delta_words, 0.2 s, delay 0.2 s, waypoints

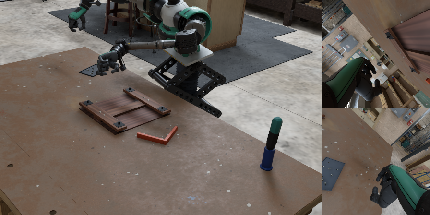R -428 781 2341, 0 100 0, -75 0 -66, 8, tips 17 31 107, 18 64 108, 6 43 74, -10 40 66, -21 39 60. L -190 776 1770, 30 8 -95, 94 -21 27, 9, tips 17 -30 106, 18 -64 108, 7 -44 75, -10 -40 66, -21 -39 60. Base. Camera 1714, 2 47 88, 100 -5 0

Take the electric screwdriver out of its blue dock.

R right 1 down 1 cw 1 open 1t500499500i500500500m500500500r500500500l500500500 L ccw 1 open 1t500500500i500500500m500500500r500500500l500500499 B497507502
